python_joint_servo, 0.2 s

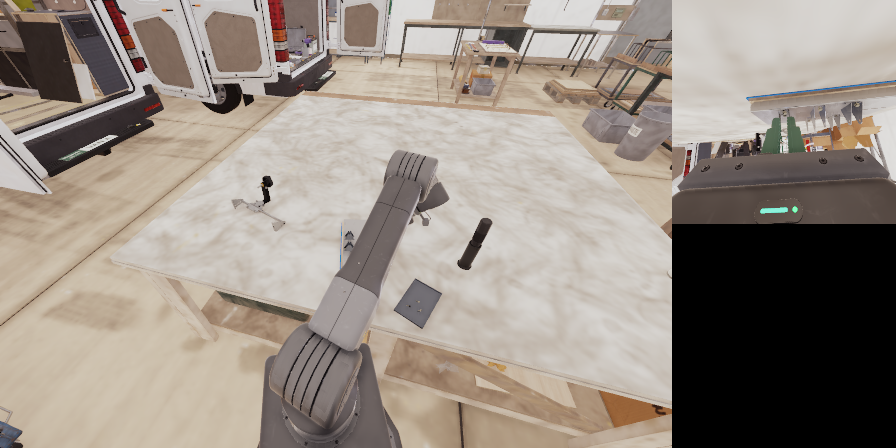R joints 37 76 37 45 95 -123, 621 -285 53, 14 78 -62, -98 19 2, 9. Torso joints 449. Base. Camera -85 -14 736, 72 -10 -68, -13 -99 0
arm.servo_j([0.647, 1.322, 0.654, 0.786, 1.654, -2.151])
arm.gripper.move(0.009)
torso.move(0.449)
base.move(0.000, 0.000, 0.000)

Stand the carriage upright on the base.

arm.servo_j([0.620, 1.277, 0.700, 0.792, 1.615, -2.007])
arm.gripper.move(0.031)
